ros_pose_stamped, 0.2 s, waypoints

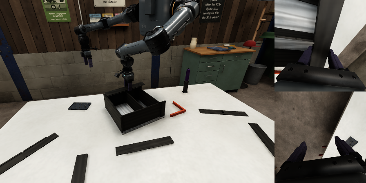R 404 -468 246, 0 0 -100, 0 100 0, 94. L 299 -19 147, -7 -14 -99, -17 -97 15, 53. Base. Camera 822 723 581, -56 -68 -46, -77 64 -2
right_pose: {position: {x: 0.4036, y: -0.4676, z: 0.2462}, orientation: {x: -0.002, y: -1.000, z: 0.001, w: 0.001}}
right_gripper: {position: 0.0940}
left_pose: {position: {x: 0.2994, y: -0.0194, z: 0.1471}, orientation: {x: 0.993, y: -0.090, z: -0.029, w: 0.071}}
left_gripper: {position: 0.0534}
base: {forward: 0.0000, left: 0.0000, turn_left: 0.000}

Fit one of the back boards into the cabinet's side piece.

right_pose: {position: {x: 0.4036, y: -0.4675, z: 0.2462}, orientation: {x: -0.002, y: -1.000, z: 0.001, w: 0.001}}
left_pose: {position: {x: 0.2995, y: -0.0193, z: 0.1462}, orientation: {x: 0.993, y: -0.090, z: -0.028, w: 0.071}}
left_gripper: {position: 0.0417}
